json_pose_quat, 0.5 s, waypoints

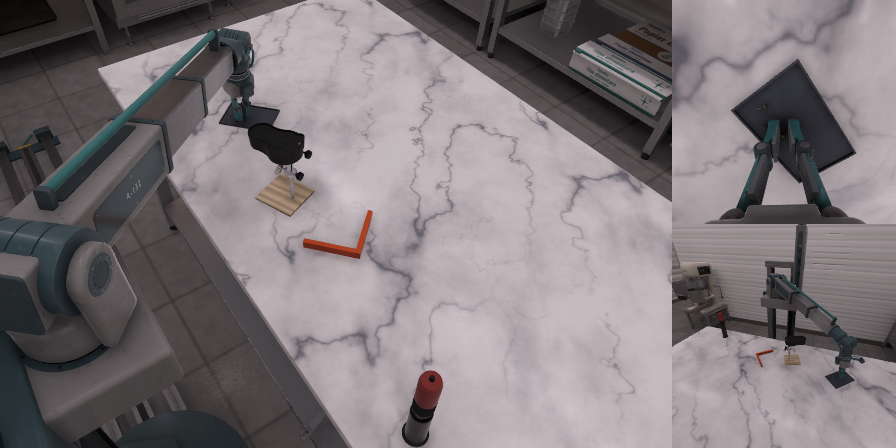R 608 605 20, 0 10 -99, 99 13 2, 11. Base. Camera 136 -548 972, 37 54 -76, 82 -57 0
{"arm": {"position": [0.608, 0.605, 0.020], "rotation": [0.033, -0.658, -0.752, -0.040], "gripper": 0.011}, "base": [0.000, 0.000, 0.000]}

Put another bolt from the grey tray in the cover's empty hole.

{"arm": {"position": [0.608, 0.605, 0.019], "gripper": 0.000}, "base": [0.000, 0.001, 0.000]}
